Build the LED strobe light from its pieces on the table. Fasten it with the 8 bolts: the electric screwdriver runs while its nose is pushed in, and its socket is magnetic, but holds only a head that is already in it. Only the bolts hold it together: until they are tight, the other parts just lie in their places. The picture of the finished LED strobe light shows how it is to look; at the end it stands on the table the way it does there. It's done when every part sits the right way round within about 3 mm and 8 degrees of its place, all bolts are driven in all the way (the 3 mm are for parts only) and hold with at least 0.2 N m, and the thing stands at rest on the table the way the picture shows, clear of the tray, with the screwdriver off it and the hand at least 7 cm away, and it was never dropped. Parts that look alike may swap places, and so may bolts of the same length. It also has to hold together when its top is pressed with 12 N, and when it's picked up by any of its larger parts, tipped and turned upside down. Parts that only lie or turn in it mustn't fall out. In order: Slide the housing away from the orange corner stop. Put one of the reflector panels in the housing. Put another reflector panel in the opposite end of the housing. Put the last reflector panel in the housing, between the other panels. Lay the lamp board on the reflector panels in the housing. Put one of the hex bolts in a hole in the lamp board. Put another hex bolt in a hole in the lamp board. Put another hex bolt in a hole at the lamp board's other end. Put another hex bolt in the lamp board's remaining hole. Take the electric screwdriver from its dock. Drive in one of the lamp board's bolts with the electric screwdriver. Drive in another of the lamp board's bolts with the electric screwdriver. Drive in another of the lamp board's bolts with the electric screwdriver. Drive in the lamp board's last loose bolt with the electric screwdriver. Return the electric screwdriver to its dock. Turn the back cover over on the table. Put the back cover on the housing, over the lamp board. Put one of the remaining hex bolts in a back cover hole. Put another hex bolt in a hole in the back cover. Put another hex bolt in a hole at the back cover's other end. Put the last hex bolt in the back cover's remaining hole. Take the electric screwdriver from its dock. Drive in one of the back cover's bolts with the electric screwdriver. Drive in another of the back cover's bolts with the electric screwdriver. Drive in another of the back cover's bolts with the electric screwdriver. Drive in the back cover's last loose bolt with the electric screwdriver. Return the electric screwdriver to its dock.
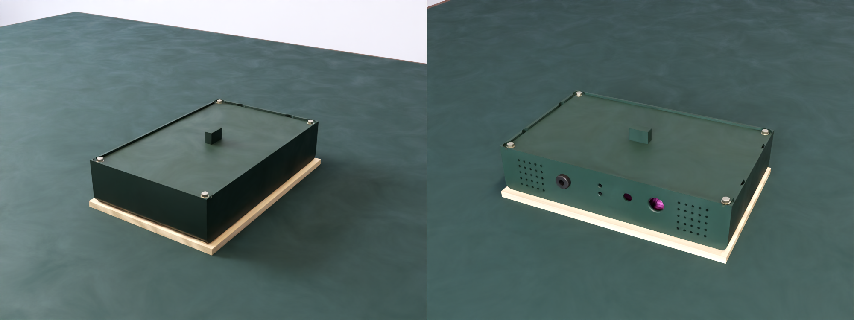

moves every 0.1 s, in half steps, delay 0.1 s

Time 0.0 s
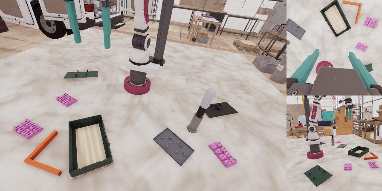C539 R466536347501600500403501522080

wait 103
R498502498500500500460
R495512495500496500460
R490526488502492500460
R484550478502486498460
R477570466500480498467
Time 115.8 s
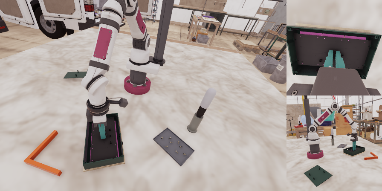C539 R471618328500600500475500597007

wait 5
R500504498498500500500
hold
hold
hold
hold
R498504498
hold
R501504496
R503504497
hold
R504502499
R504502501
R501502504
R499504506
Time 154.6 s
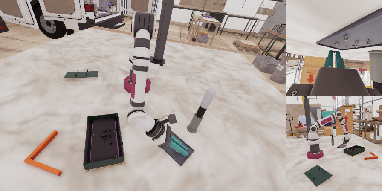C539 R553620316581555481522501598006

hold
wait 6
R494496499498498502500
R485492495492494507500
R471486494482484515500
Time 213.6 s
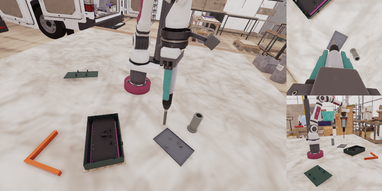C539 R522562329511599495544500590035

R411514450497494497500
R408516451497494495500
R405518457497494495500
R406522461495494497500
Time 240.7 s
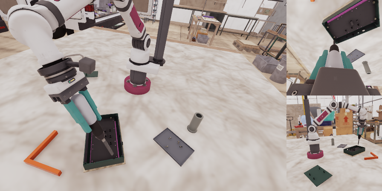C539 R472578309537592486535501594035

R516484493506498518500
R518482494508498520500
R513484495506500518500
R509486496503502513500
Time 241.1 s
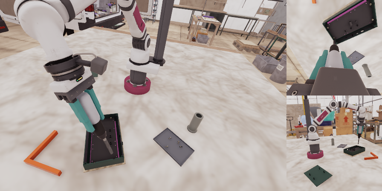C539 R475576308527596490534500594035

R505492497503502507500
hold
hold
hold
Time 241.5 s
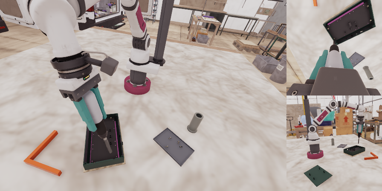C539 R476574308521598492535500594035

R500498502500500502500
hold
hold
hold
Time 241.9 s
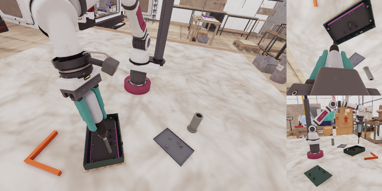C539 R476574308520598492535501594035

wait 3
R510502502501500504500
R521506505500500510500
R536510506498500516500
R542512503499500522500
R544514504498500526500
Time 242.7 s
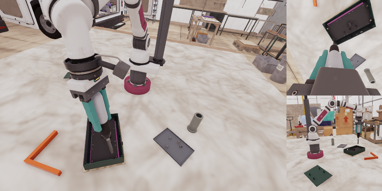C539 R481576309511599491535504594035

R539516507496500528500
R534518505497502524500
R527522500498502520500
R515524495497502512500
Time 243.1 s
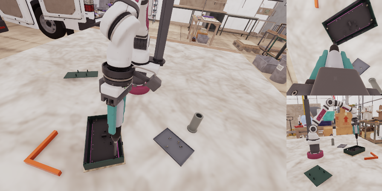C539 R488579309494599489534512593035

R505522495499500506500
R499516496
R497510497
R496506499
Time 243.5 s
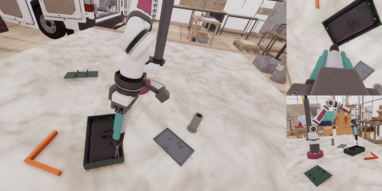C539 R490584309488599489533515593035

R498502500
R498500498
R499498496502502500500
R497498495
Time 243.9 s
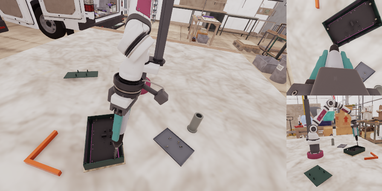C539 R490585308487599488533515593035

R495498495502500500500
R495498495502500500500
R495498495502500502500
R491500494502500500500
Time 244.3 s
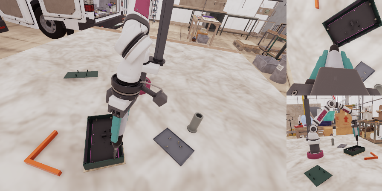C539 R489585307488599491534512593035

R485500495503500497500
R483500492504500493500
R481500492504500493500
R481502492504500493500
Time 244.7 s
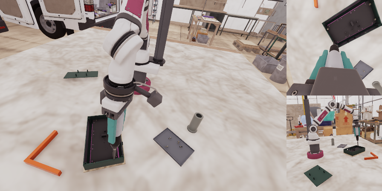C539 R487585306494600494535508594035

R481502494504500493500
R483504494503500495500
R487502493503500495500
R499502496503500503500
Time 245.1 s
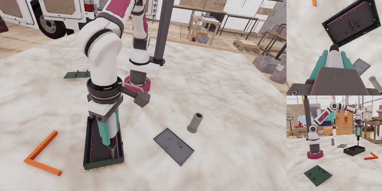C539 R484585305503600498535501594035

R511502498502500511500
R510502500
R504502501501500504500
R500504500
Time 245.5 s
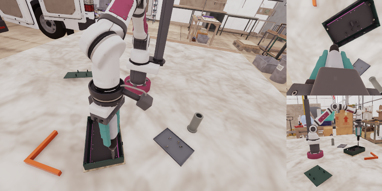C539 R485585304500600500535500594035

hold
hold
hold
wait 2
R502506502
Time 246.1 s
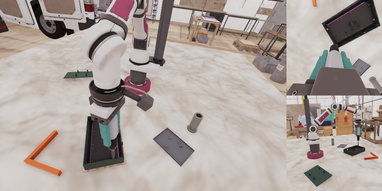C539 R485585304500600500535500594035

R502508502
R500508502
R500510502
hold
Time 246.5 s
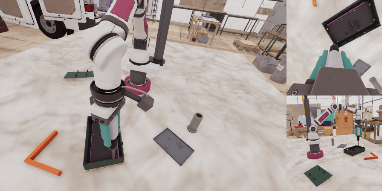C539 R485585304499600500535501594035

R500508502
hold
R500508500
hold
R500510500
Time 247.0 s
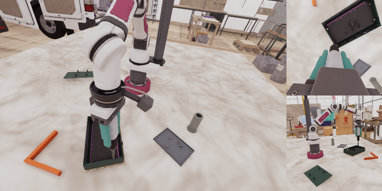C539 R485585304500600500535501594035

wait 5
R500512502
hold
R500514502
hold
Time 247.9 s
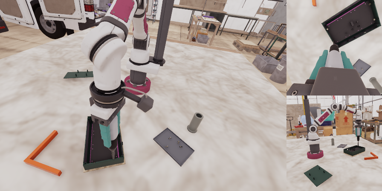C539 R485586304499600500535500594035

hold
R500516502
hold
R498516502
R498518502
hold
R500518502
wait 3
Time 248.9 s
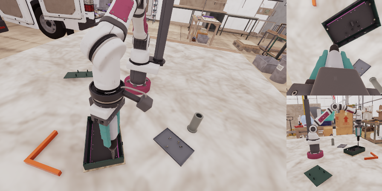C539 R485586304500600500535501594035

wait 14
R498512502
R494502499
R495500497
R497502495
R501504496
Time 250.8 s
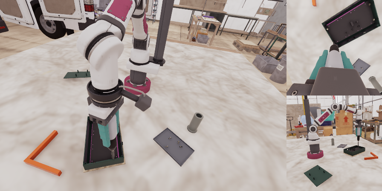C539 R485585304501600500535499594035

R503504497
R504504499
R504506499
R504504501
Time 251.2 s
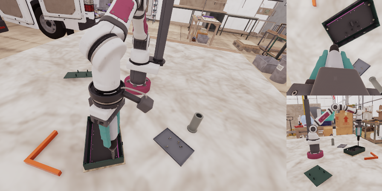C539 R485585304499600501535500594035

R503504503
R503504505
R501504506
R499502506
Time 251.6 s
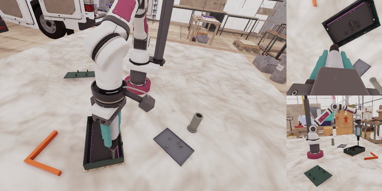C539 R486585304499600500535501594035

R497504505
R495504503
R495504503
R496504501
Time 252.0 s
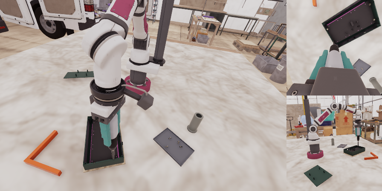C539 R485585305500600499535501594035

hold
R498504500
R502504500
R504506501
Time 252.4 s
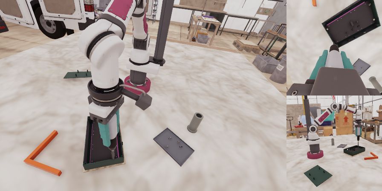C539 R485585304501600499535500594035

R502508500
R500508500
R500508500
hold
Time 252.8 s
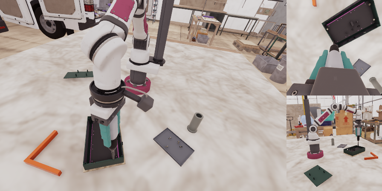C539 R485585304499600500535500594035

R500508502
R500508502
R500508502
hold
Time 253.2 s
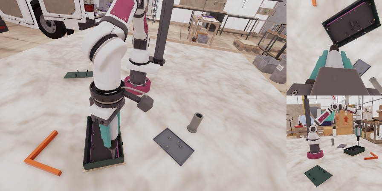C539 R485585304499600500535500594035

hold
R500508502
hold
R500510502
R500510500
hold
R500512502
hold
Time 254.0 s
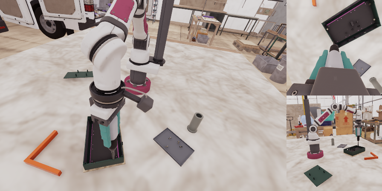C539 R485586304499600500535500594035

R500514502
hold
R500516502
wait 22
R500506498
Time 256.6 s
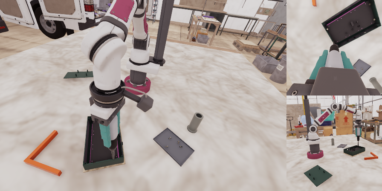C539 R485586304500600499535501594035

R501496496
R500492498
R498496502
R495498503498500498500
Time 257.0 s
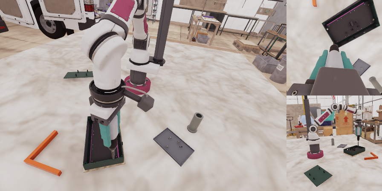C539 R485584304499600500535500594035

R491498504497500495500
R484498507496500491500
R480498508495502487500
R475500509494502482500
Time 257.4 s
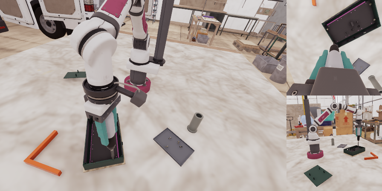C539 R483584305506600497535500594035

R475502511494500482500
R475504511492500480500
R475504509493500478500
R474504508491500475500
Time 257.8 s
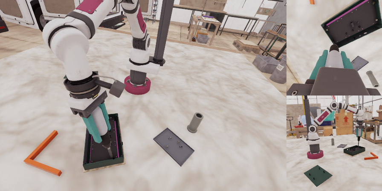C539 R478585307520598492536501593035

R475504509491500477500
R479504510492500480500
R484504509493500484500
R489502506496500489500
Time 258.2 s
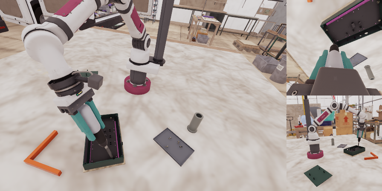C539 R473586309535592486535500593035

R493498503497498493500
R496492501
R495486503
R496478501
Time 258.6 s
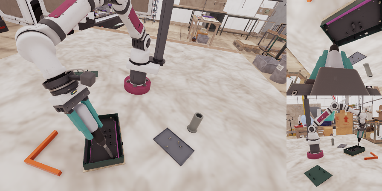C539 R472586309540591485535501594035

R498472500502500502500
R498468500501500504500
R500466502501500504500
R500476500
